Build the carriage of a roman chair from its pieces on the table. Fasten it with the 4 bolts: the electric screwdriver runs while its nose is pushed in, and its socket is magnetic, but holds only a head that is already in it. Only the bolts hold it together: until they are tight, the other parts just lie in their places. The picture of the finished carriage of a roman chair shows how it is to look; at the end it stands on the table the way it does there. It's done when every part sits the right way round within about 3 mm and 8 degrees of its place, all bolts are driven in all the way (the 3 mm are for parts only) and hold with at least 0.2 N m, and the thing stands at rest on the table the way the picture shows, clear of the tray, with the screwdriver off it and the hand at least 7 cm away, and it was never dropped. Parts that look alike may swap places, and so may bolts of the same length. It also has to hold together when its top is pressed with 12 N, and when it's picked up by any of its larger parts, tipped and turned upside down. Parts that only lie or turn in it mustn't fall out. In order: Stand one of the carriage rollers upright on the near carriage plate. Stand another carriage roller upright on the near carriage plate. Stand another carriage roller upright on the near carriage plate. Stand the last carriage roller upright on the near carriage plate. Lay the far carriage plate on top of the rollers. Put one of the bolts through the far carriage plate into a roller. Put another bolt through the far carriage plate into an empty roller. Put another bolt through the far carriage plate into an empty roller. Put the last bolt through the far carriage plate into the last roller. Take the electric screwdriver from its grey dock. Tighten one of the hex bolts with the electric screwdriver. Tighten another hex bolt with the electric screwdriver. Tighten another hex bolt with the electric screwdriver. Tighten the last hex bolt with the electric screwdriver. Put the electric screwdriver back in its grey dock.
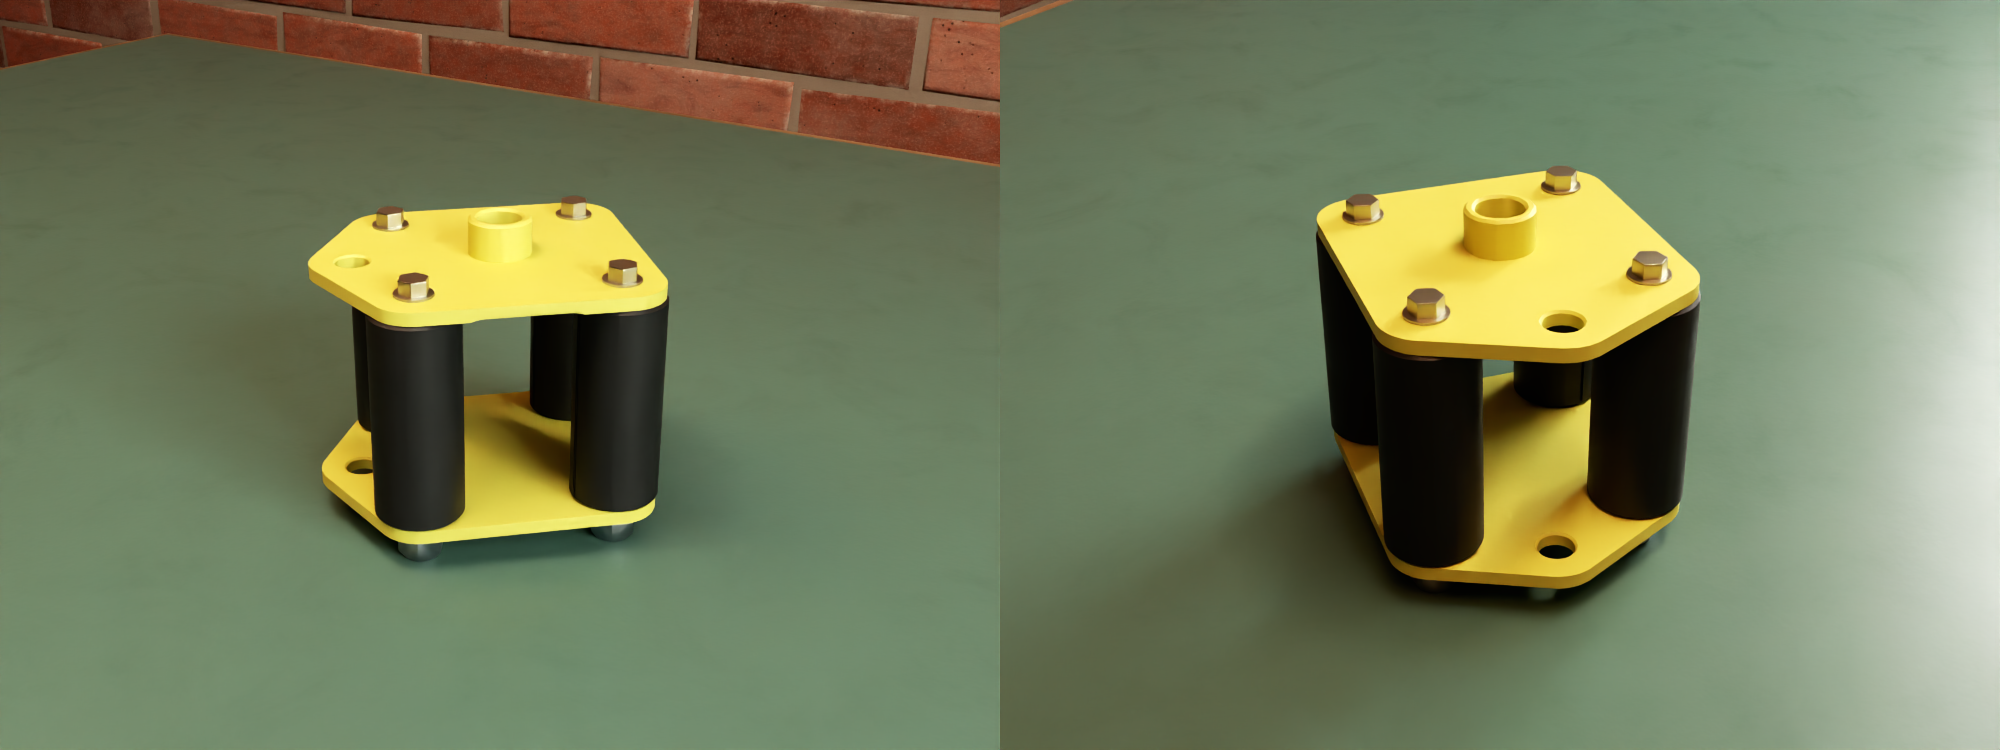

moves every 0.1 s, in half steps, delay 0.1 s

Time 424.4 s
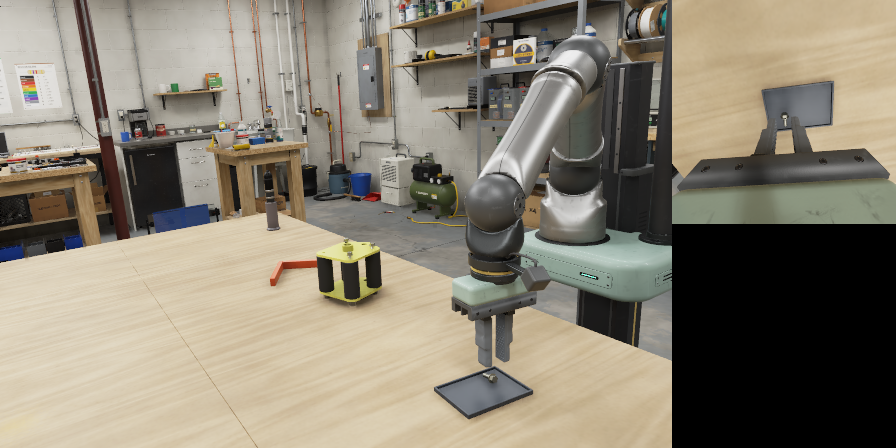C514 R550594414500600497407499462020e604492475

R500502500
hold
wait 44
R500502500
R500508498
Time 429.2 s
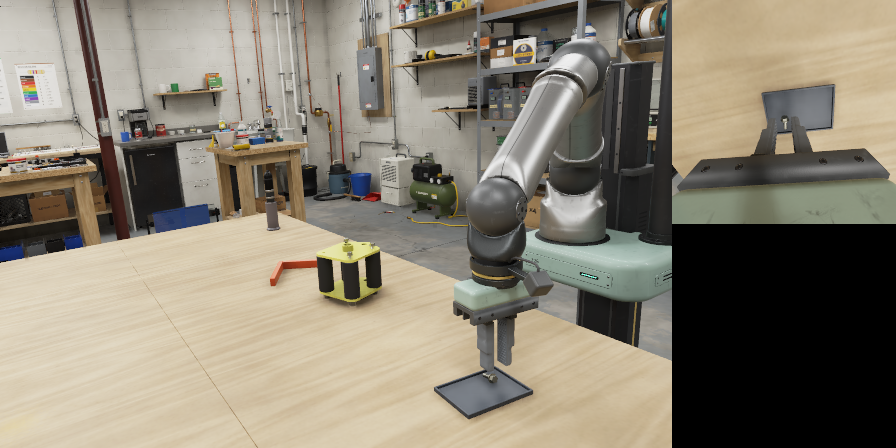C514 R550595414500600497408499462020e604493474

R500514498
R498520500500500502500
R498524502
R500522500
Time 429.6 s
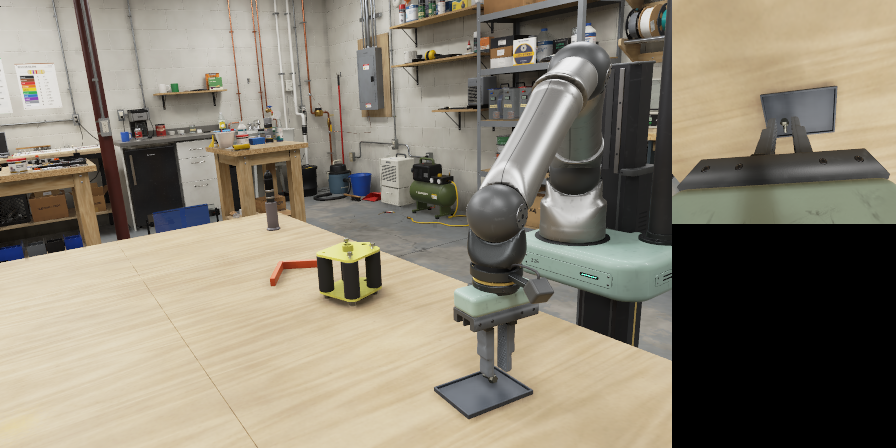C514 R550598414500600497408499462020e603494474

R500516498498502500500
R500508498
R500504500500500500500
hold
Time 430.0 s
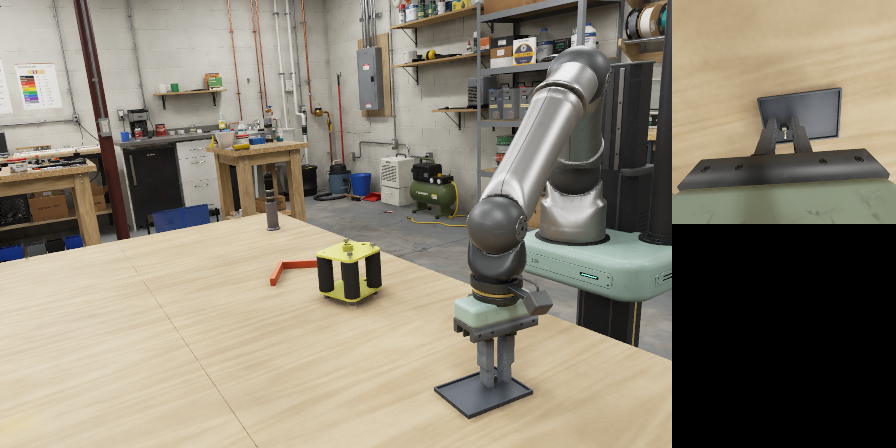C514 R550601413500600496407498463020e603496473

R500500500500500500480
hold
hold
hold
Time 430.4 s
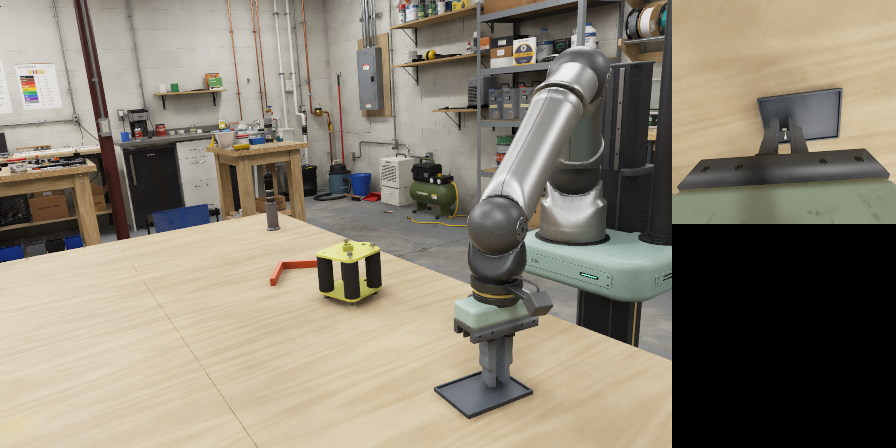C514 R550602413500600497407499463013e603496473

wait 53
R498496500
R498490502
R498480502498500500500
R497466503494500499500
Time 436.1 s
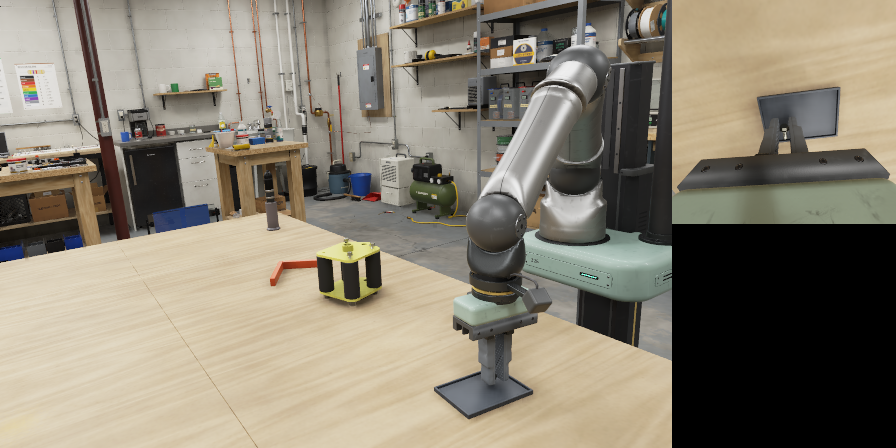C514 R550600414500600496407498463013e603496473

R493452505488502497500
R490440508485502495500
R487428513481502492500
R484416517475504491500
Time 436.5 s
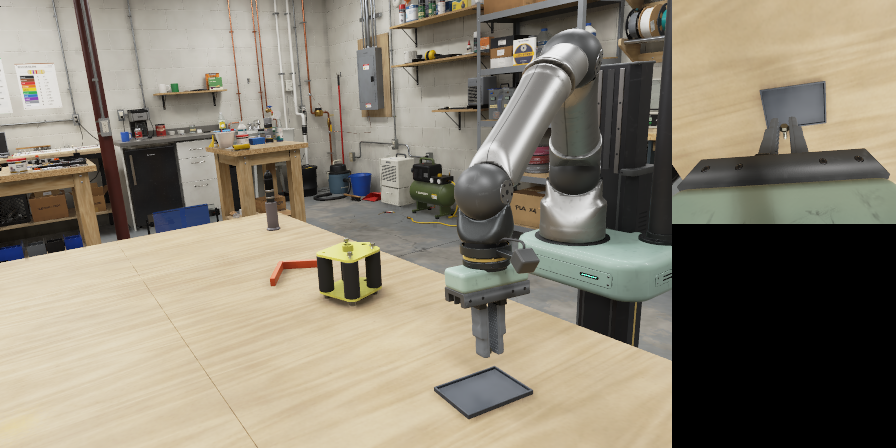C514 R548586415503599485407498464013e601486482

R482414518472504490500
R482422517472504490500
R483434513475504492500
R483444511479504493500
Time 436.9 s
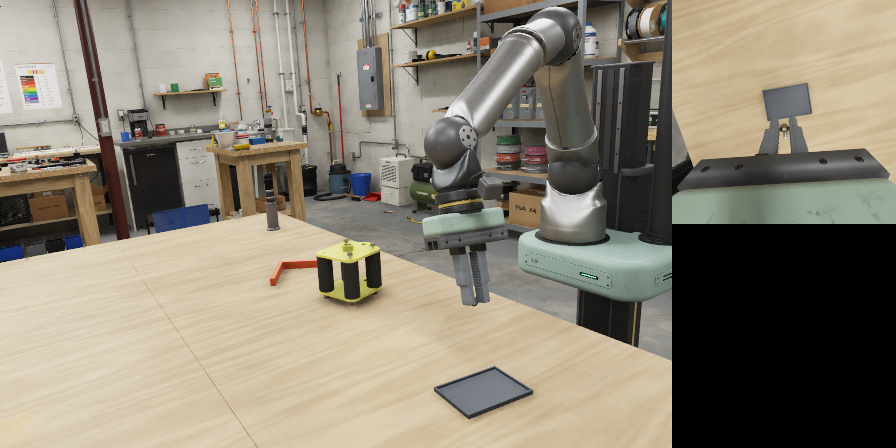C514 R544570419508594466405497468013e599477493

R488458510485502495500
R490474508489502495500
R495486503493500496500
hold
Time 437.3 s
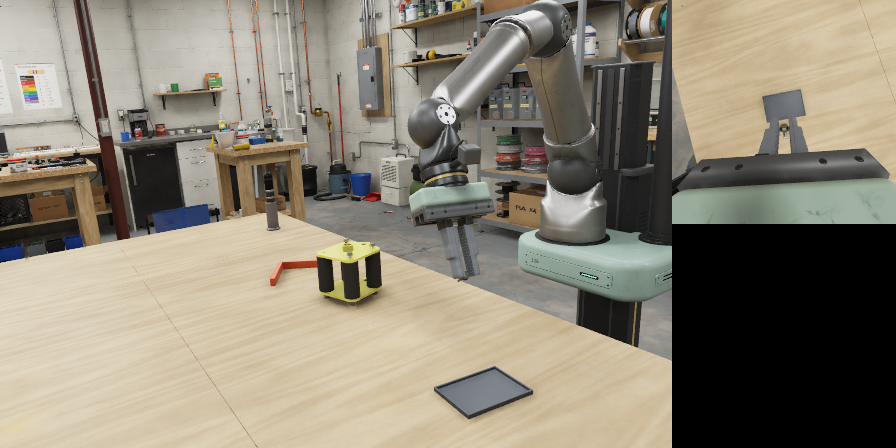C514 R541562421511589456405497470013e598473501

hold
R500500500
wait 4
B500498500
B500491500
B500481500
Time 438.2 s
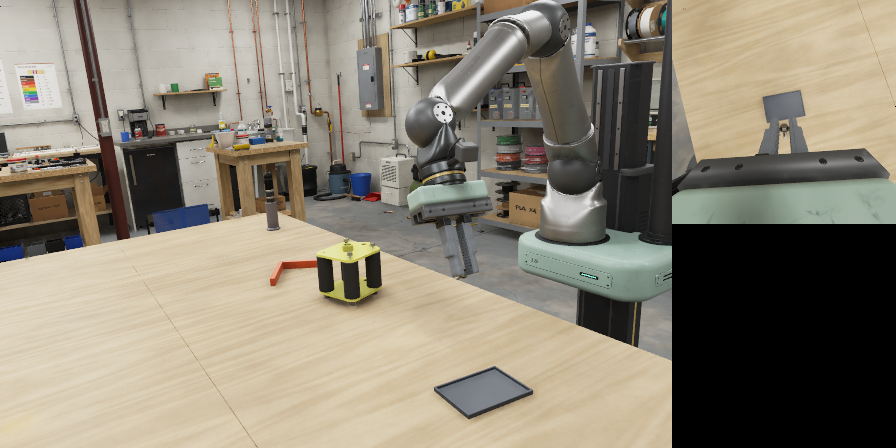C514 R541562421512589456405497469013e597473502

B500470500
B500460500
B500452500
B501445500
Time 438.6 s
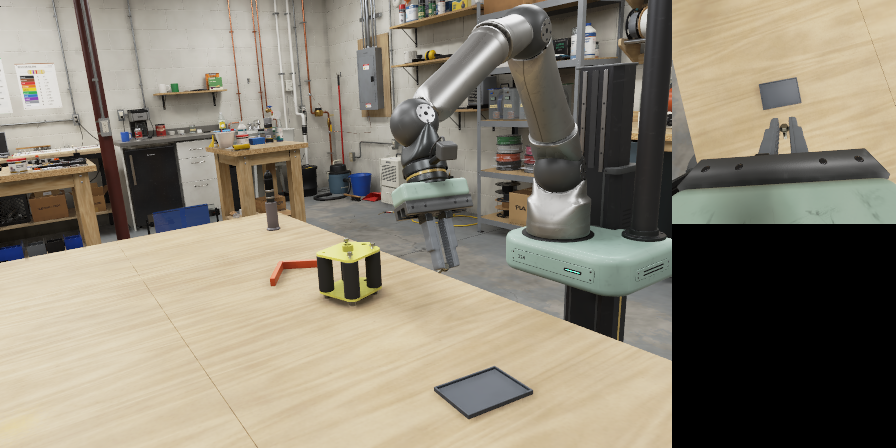C514 R535562431511589456405497469013e591473512

B501440499
B500437499
B500435500
B500434500
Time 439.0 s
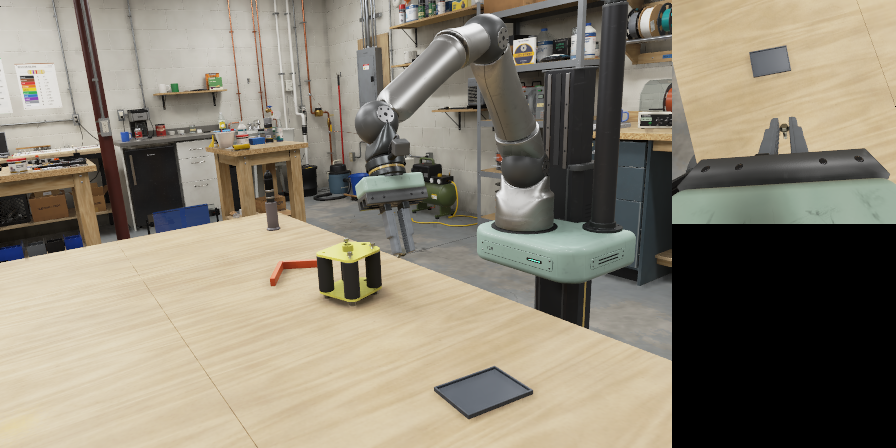C514 R519562457511589455405497469013e574473541

B500436500
B501440500
B501445500
B500452500
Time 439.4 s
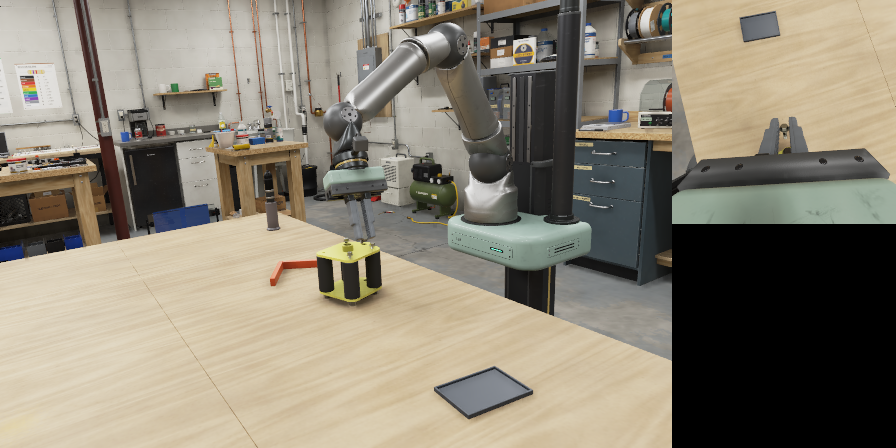C514 R505562481512589455405497469013e560473564

B500460500
B500469500
B500479500
B500490500
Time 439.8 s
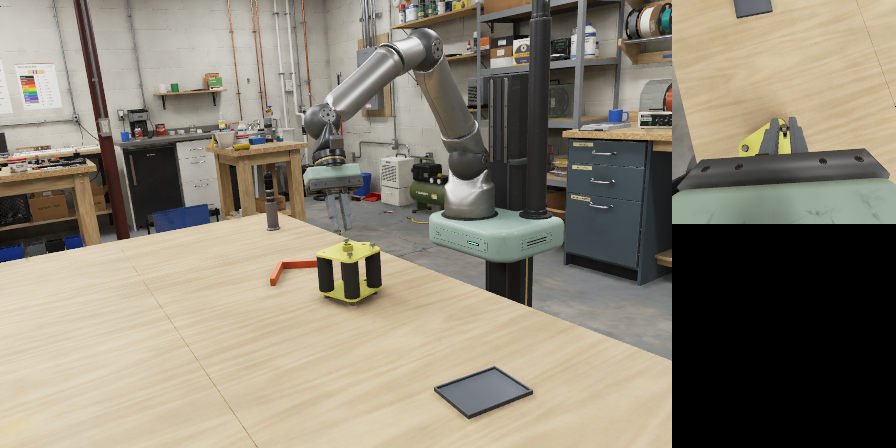C514 R497562495512589455405497469013e553473575

hold
hold
hold
hold
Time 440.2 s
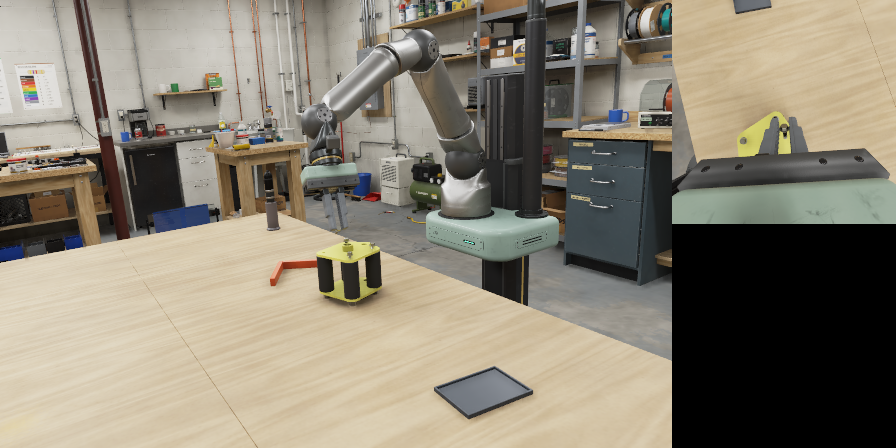C514 R496562496512589456405497469013e552473577

hold
hold
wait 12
R498500502496500499500
R495502505493502496500
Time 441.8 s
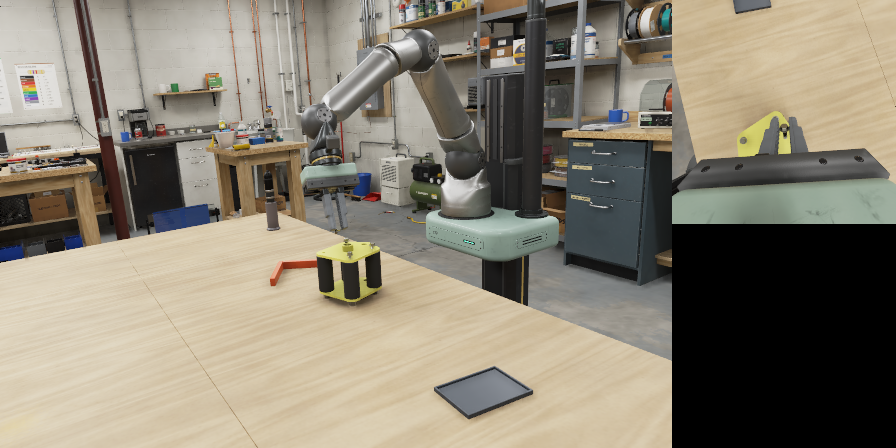C514 R496562497512589455405497469013e552473577

R491504512487502495500
R488508516477502491500
R481510520472504488500
R476514523468504487500
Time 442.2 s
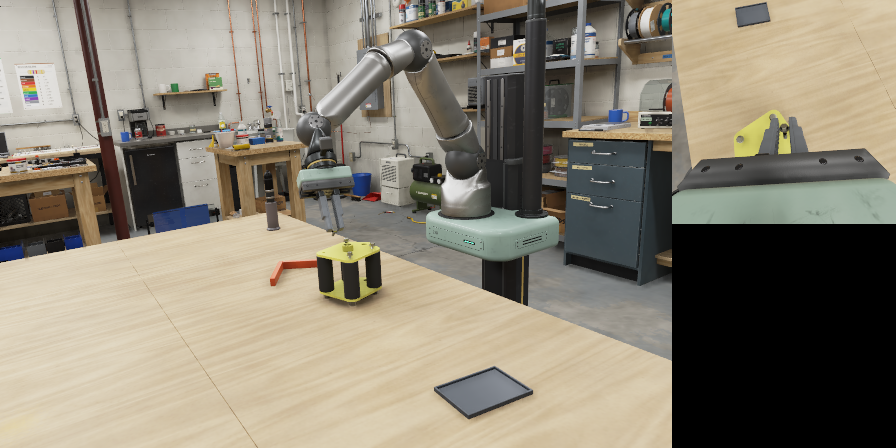C514 R493563499515581444404498471013e549472582

R479514522468504487500
R481512520472504488500
R486510515477502491500
R489510512485502495500
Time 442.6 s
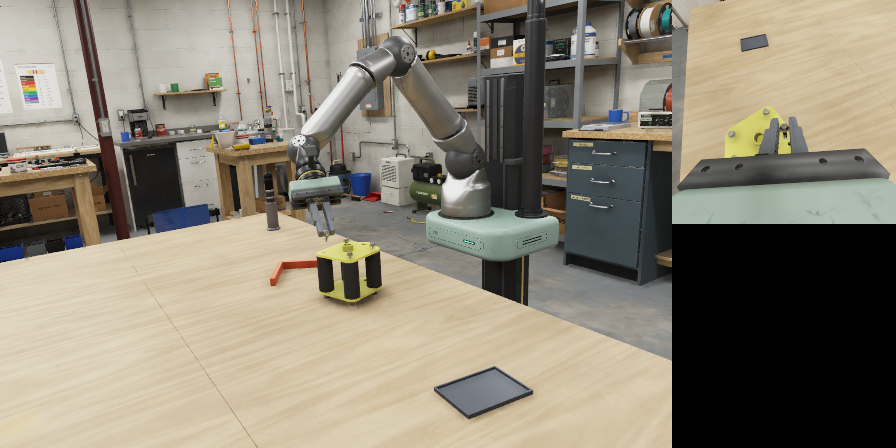C514 R489566504520563425403501475013e538475590

R492506507492500498500
hold
R500500500500500500500
hold
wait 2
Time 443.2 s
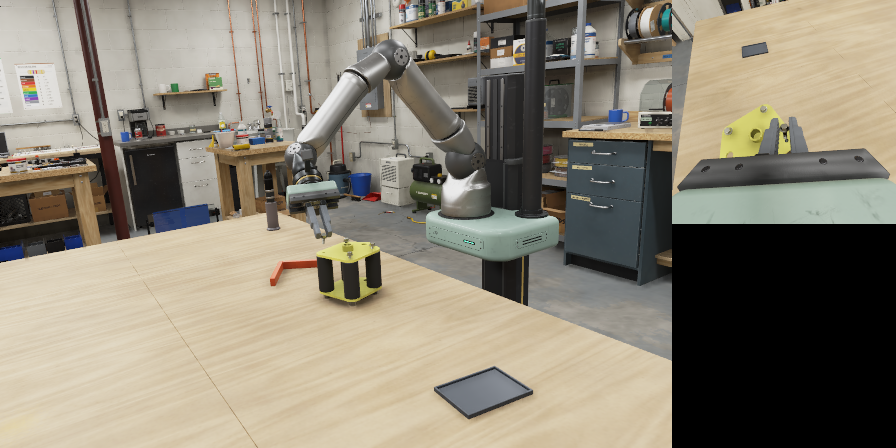C514 R488567505520561423403501475013e536476592

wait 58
R500502500
R500510502
R500516502498500500500
R500518502498500502500
R500516502
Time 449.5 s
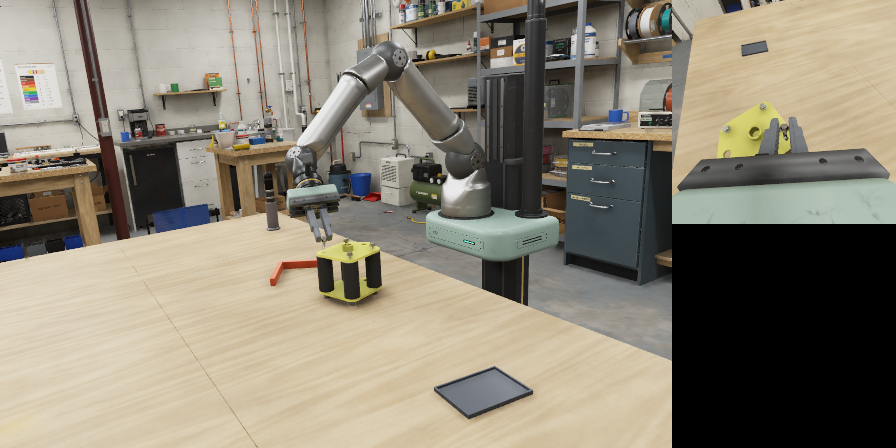C514 R488569506521560423403501475013e535477591

R500512502
R498510502
R498506500
R498504498
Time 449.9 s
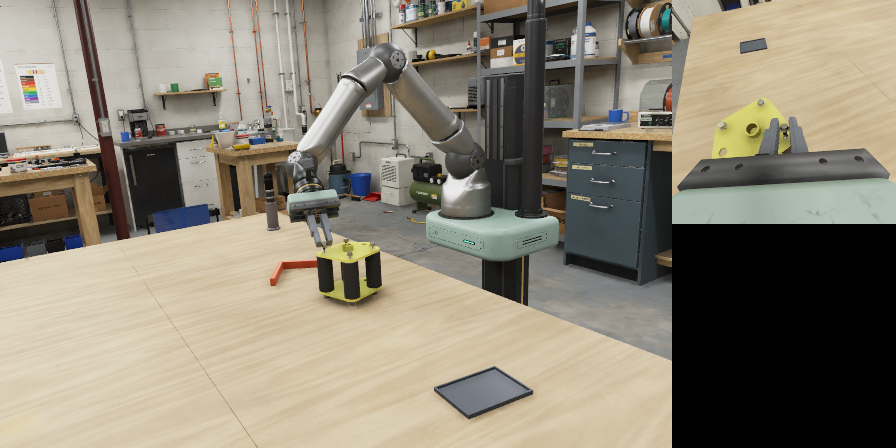C514 R488571506520560423403500475013e534478591

hold
R500504498
R501504496498500500500
R501502496494500499500
R498500500486500497500
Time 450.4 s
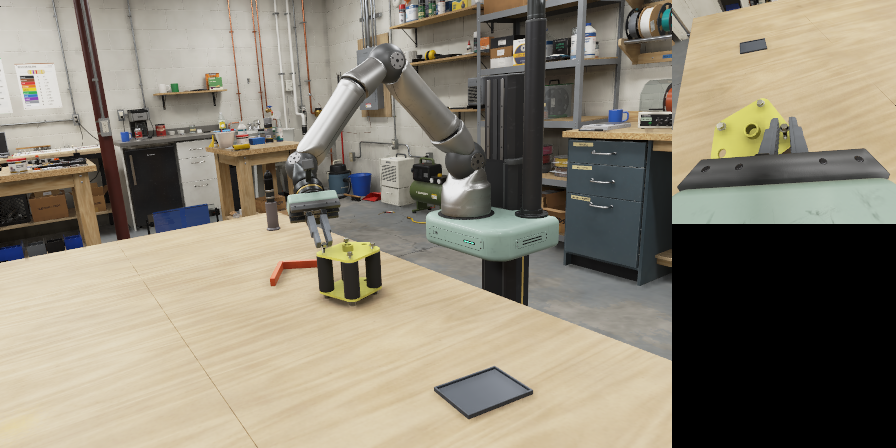C514 R488572505520559422403500475013e533479591

R498498500480500496500
R500498502475500492500
R501500504471498492500
R499500506469498491500
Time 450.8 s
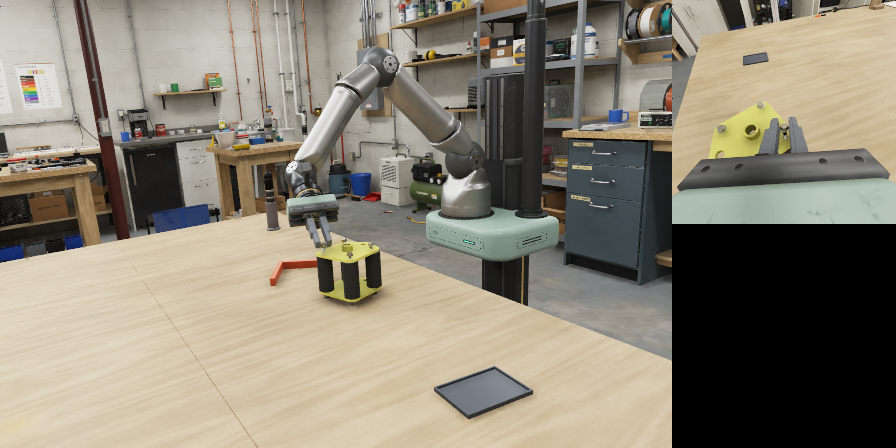C514 R487571506522548415403500475013e529481595

R499500506469500491500
R498500508469500491500
R498502508475500492500
R499502506487500495500
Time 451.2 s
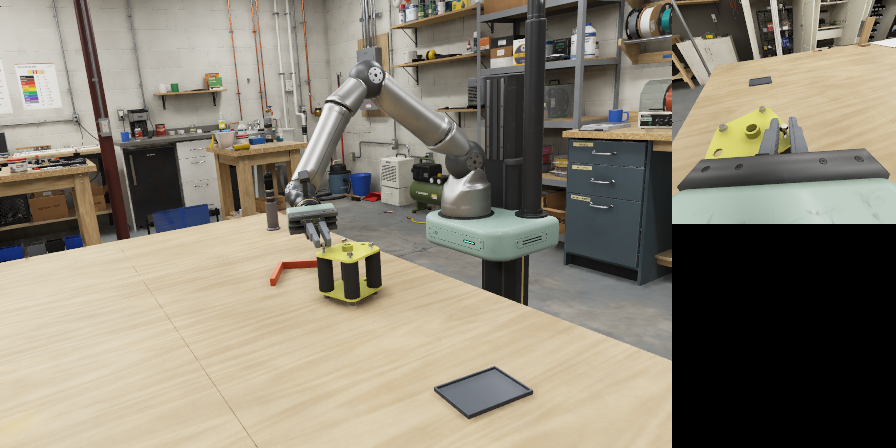C514 R487571507525525406403500474013e520488600

R502500502496500499500
hold
hold
hold
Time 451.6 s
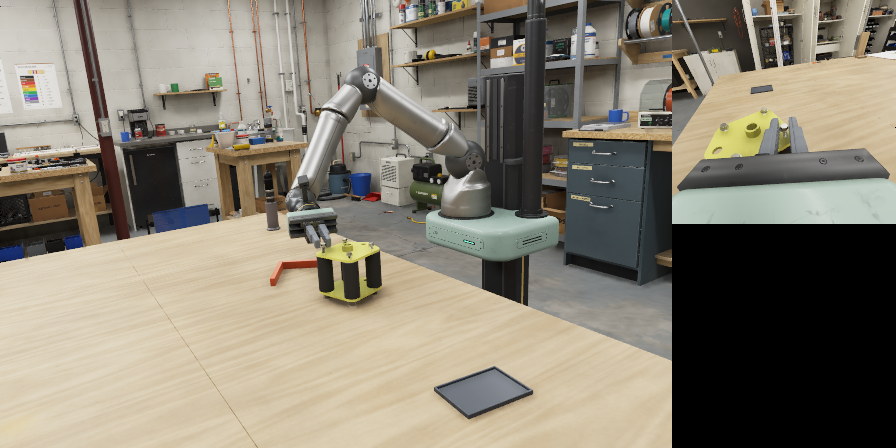C514 R487571508525519405403500475013e518491601

hold
hold
hold
hold
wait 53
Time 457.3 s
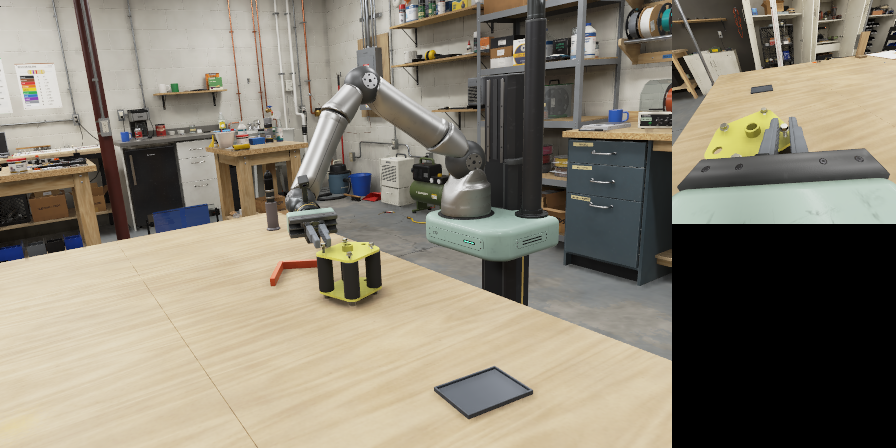C514 R487571508525519405403500475013e518490601

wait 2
R500502500
R502506500500500498500
R502508500
R502508500
R500506500
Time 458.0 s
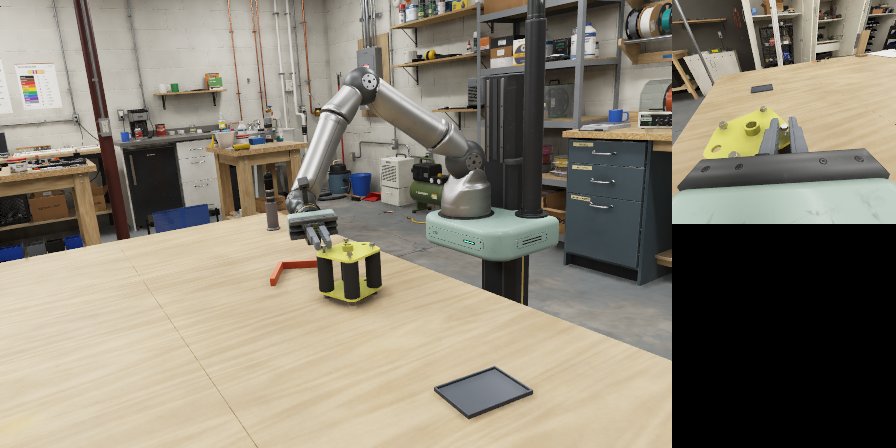C514 R487573508525519405403501475013e517491601

R500506500
R500506500
R500504498
hold
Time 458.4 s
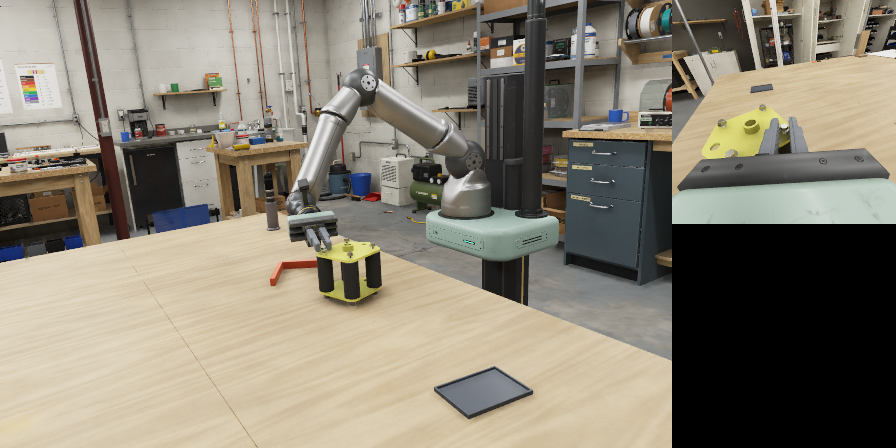C514 R487573508525518405403501475013e517492601

R502504500
R502504502
R499504504
R497504503
R496504501
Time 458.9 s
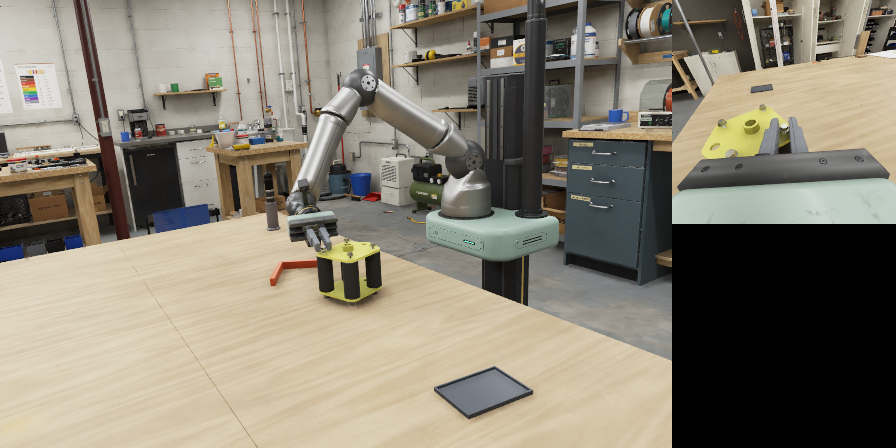C514 R487573508525518405403501474013e517492601

hold
R498504500
hold
hold
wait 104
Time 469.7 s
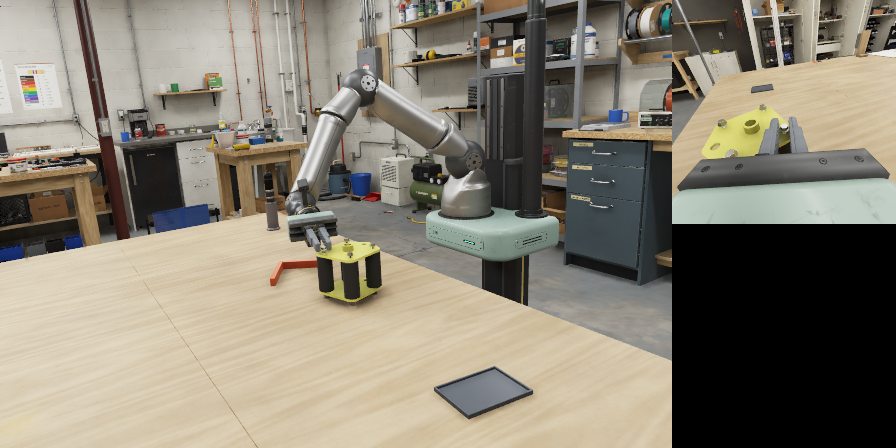C514 R487573508526518405403501474013e517492601

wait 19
R498504502502500500515
R498504502502500500507
R500500500
hold
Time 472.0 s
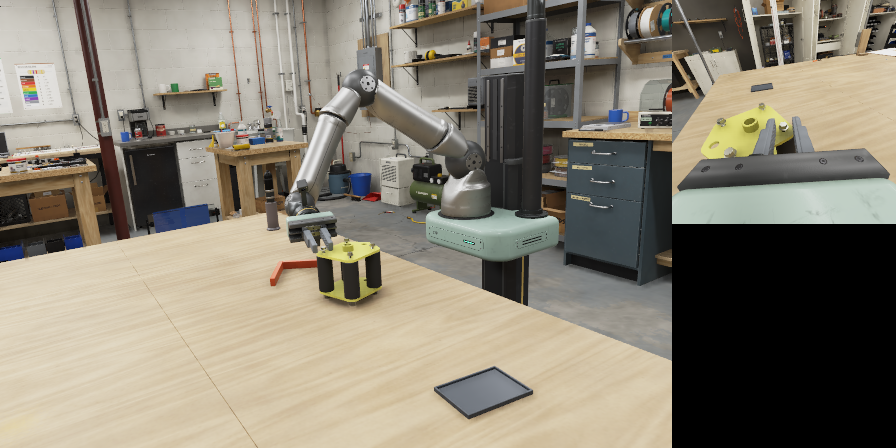C514 R487574508526519405403501474020e517492601

hold
R499496504
R498490510
R493484521502502500500
R489480532506502501500
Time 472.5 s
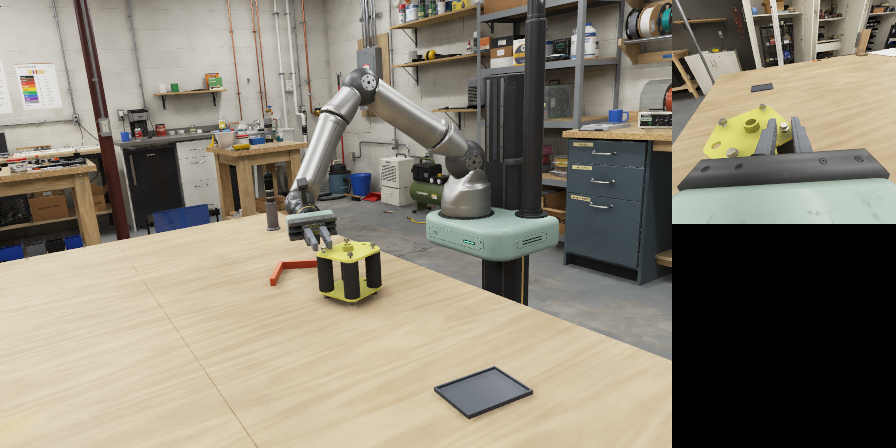C514 R486573509525519405403501474020e517491601

R485474548510500502500
R482472564514500501505
R477472579518500500500
R472474588522500501500
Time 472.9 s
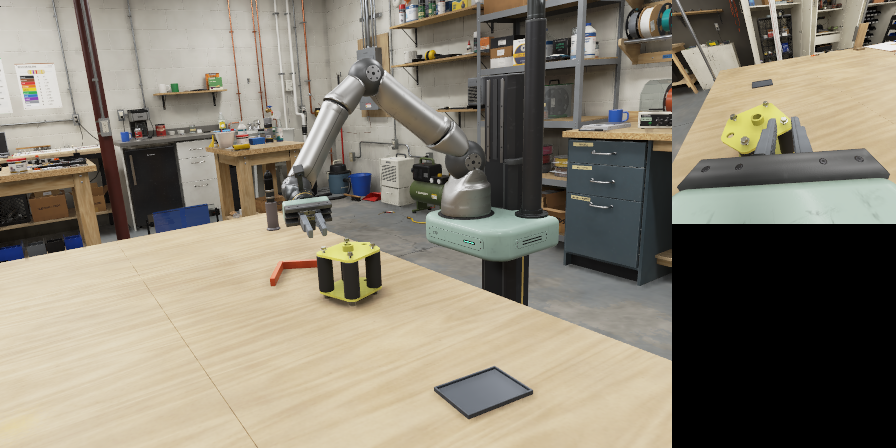C514 R483567519524526407403502475025e522484606

R469478594524502503500
R470482598524502503503
R472482598524502501500
R470482598524502501504
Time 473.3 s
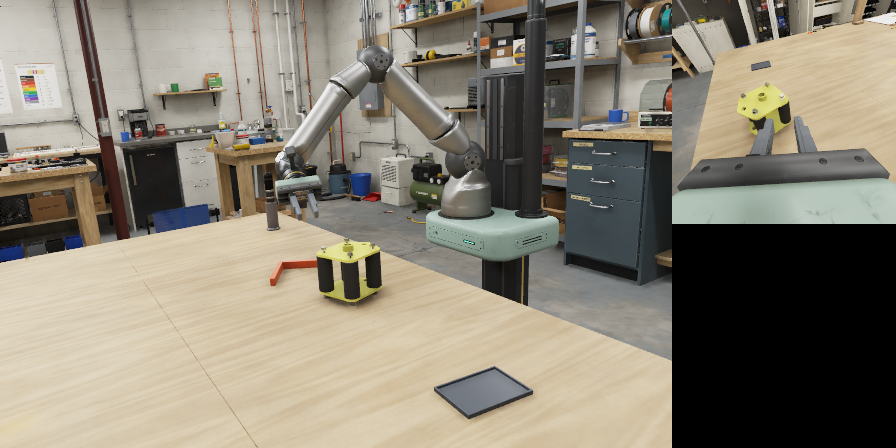C514 R477562540523542412403505477028e529477612

R471480594524502503500
R471480594524502503503
R473480596526502504500
R470484598526502504504
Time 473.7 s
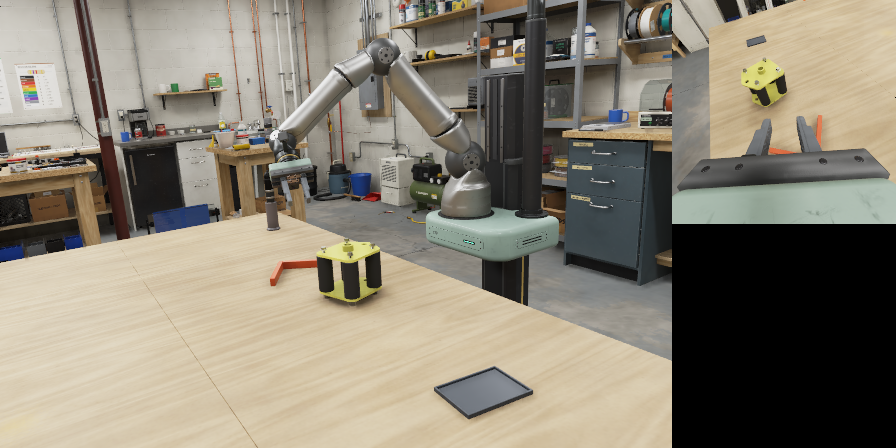C514 R471558562520558421402507480035e534472616

R469484596524502503500
R467486595524504503503
R467488595526504504500
R466490597526502504503
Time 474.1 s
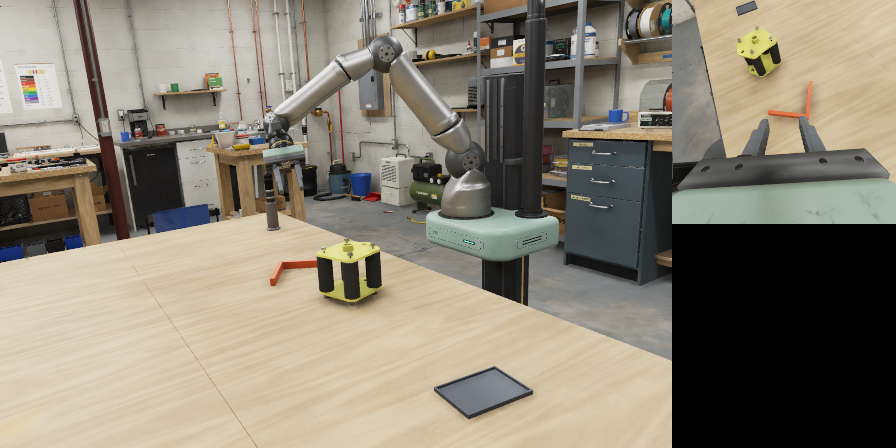C514 R464555584516573433402508484042e536471619

R467492601526504504500
R467490603524504503500
R469488604524504503500
R469492604526504504500
